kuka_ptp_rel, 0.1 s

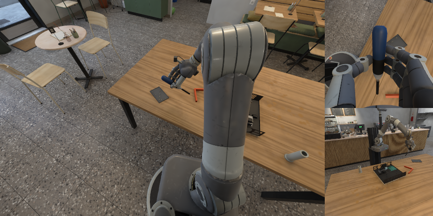R joints -29 28 -28 98 25 84 -48, 579 222 230, -11 53 -84, 99 10 -6, 26, tips 0 -26 175, 30 23 178, 0 23 178, -30 24 178. Torso joints 690. Base. Head 12 56. Camera 9 171 787, 55 12 -83, 21 -98 0

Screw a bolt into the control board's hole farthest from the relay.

PTP_REL {A1 4.31, A2 2.42, A3 3.09, A4 -0.98, A5 2.78, A6 4.58, A7 -6.06}
GRIP(11.3)
